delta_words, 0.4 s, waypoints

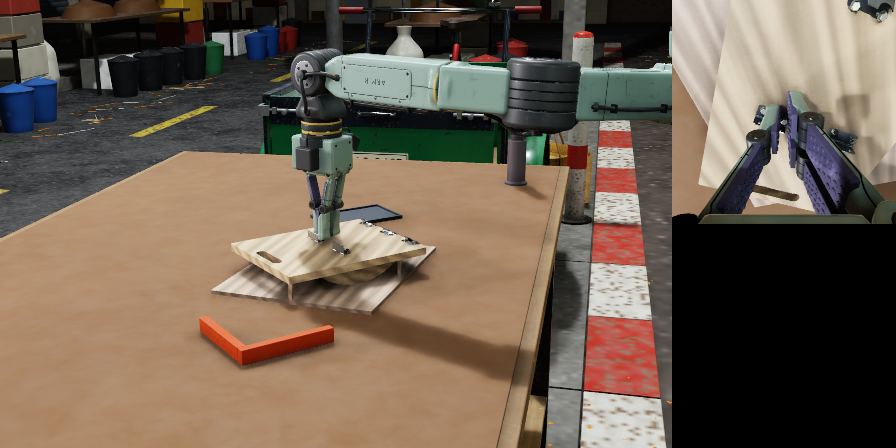R -27 419 1426, 0 100 0, 78 0 -63, 6. Base. Camera 483, -1 28 96, 100 2 0

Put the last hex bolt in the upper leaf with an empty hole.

R right 2 down 1 tipaway 0 close 5
